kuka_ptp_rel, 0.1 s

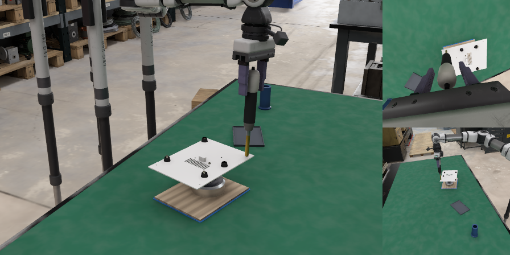R joints 69 102 -91 69 -84 93 14, 756 -373 279, 0 -10 -100, -24 -96 10, 60. Torso joints 677. Base. Camera 1157 -1436 670, -43 81 -40, 88 47 -1

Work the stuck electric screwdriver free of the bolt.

PTP_REL {A1 -0.07, A2 -0.09, A3 -0.06, A4 -0.03, A5 -0.07, A6 -0.08, A7 0.03}
